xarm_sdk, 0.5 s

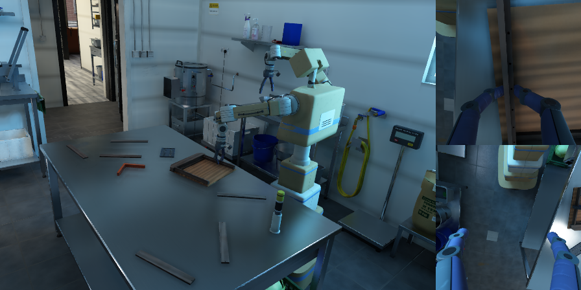R 395 -107 441, 0 0 -100, 0 100 0, 126, tips 0 -74 146, 0 74 147. L 388 352 27, 0 1 -100, -9 100 1, 7, tips 0 14 146, 0 -10 145. Base. Camera -841 1794 894, 61 -70 -37, -74 -67 7
right.set_servo_cartesian([395.2, -107.5, 440.8, -179.9, -0.1, -180.0])
right.set_gripper_position(850)
right.move_thumb(0.0, -74.4, 146.1)
right.move_index(0.0, 73.7, 146.7)
left.set_servo_cartesian([387.9, 351.9, 26.9, 179.7, 0.1, -174.6])
left.set_gripper_position(49)
left.move_thumb(0.0, 13.7, 145.6)
left.move_index(0.0, -10.2, 144.9)
base.move(0.0, 0.0, 0.0)

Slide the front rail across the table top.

right.set_servo_cartesian([395.2, -107.4, 440.9, -179.9, -0.1, -180.0])
right.move_index(0.0, 73.6, 146.8)
left.set_servo_cartesian([323.6, 307.6, 28.7, 179.9, -0.2, -184.9])
left.set_gripper_position(0)
left.move_thumb(0.0, -19.9, 124.8)
left.move_index(0.0, 31.3, 114.2)
base.move(-0.1, 0.0, 0.0)
